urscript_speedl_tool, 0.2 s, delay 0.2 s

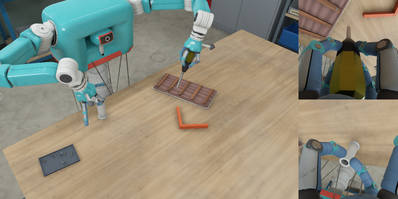R -216 720 749, 31 93 19, -92 24 31, 12, tips 0 -13 111, 96 0 109, 0 13 111, -96 0 109. L 175 690 998, -27 95 -17, 73 9 -67, 26, tips 0 21 120, 21 0 121, 0 -19 120, -19 0 120. Base. Camera 903, 0 68 73, 100 0 0

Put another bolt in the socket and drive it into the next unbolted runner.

speedl(in_tool([0.167, 0.006, 0.000, -0.06, 0.29, 1.46]), a=5) # right
rq_move(231) # right
set_thumb([0.000, 0.000, 0.000]) # right
set_index([0.000, 0.000, 0.000]) # right
set_middle([0.000, 0.000, 0.000]) # right
set_ring([0.000, 0.000, 0.000]) # right
speedl(in_tool([0.012, 0.062, -0.024, -0.14, 0.38, 0.03]), a=5) # left
rq_move(232) # left
set_thumb([0.000, 0.000, 0.000]) # left
set_index([0.000, 0.000, 0.005]) # left
set_middle([0.000, 0.000, 0.005]) # left
set_ring([0.000, 0.000, 0.005]) # left
set_base([0.000, 0.000, 0.00])
